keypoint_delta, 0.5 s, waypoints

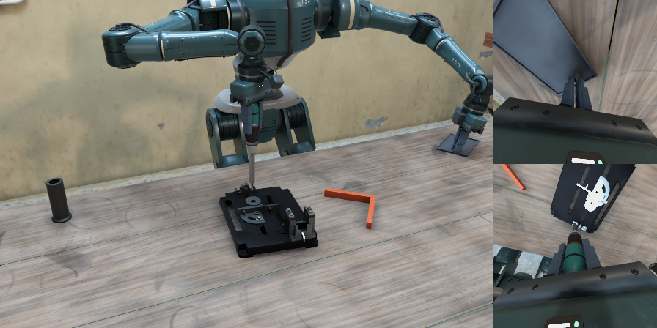R 14 445 1074, 1 100 -1, -61 0 -79, 30. L 667 636 1361, -20 98 -2, 7 -1 -100, 5. Base. Camera 655, 0 45 89, 100 0 0

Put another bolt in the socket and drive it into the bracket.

R500500500482500476518500524 L500502501500500506500500497 B500500500
